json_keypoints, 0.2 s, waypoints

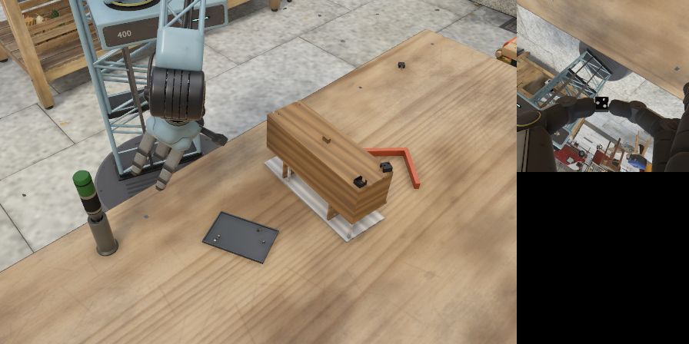R 571 -31 960, -60 9 -79, 48 -76 -45, 17, tips 0 -22 157, 30 116 164, 0 18 160, -30 115 165. Base. Camera 1377 -184 1638, -65 28 -71, 39 92 0
{"arm": {"points": [643.3, -41.0, 1055.2, 562.3, -16.8, 968.0, 579.8, -44.5, 951.8], "thumb": [0.0, -21.7, 157.5], "index": [30.3, 115.6, 164.3], "middle": [0.0, 18.1, 159.7], "ring": [-30.3, 115.0, 164.8]}, "base": [0.0, 0.0, 0.000]}

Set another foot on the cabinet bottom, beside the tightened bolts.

{"arm": {"points": [646.3, -34.1, 1074.6, 561.2, -12.0, 991.2, 580.5, -33.8, 972.8], "thumb": [0.0, -20.7, 157.1], "index": [30.3, 115.7, 163.8], "middle": [0.0, 17.3, 159.3], "ring": [-30.3, 114.4, 164.5]}}
